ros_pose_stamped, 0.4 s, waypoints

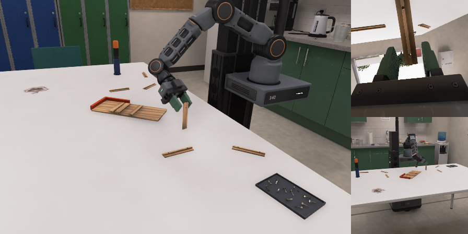R 157 -488 95, 79 21 -57, -26 96 -1, 42. Base. Camera 991 -933 469, -82 41 -41, 43 90 3
pose: {position: {x: 0.1572, y: -0.4883, z: 0.0948}, orientation: {x: -0.120, y: 0.879, z: 0.059, w: 0.458}}
gripper: {position: 0.0417}
base: {forward: 0.0000, left: 0.0000, turn_left: 0.000}

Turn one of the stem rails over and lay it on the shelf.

pose: {position: {x: 0.1654, y: -0.4853, z: 0.1074}, orientation: {x: -0.131, y: 0.962, z: 0.029, w: 0.236}}
base: {forward: 0.0000, left: 0.0000, turn_left: 0.001}
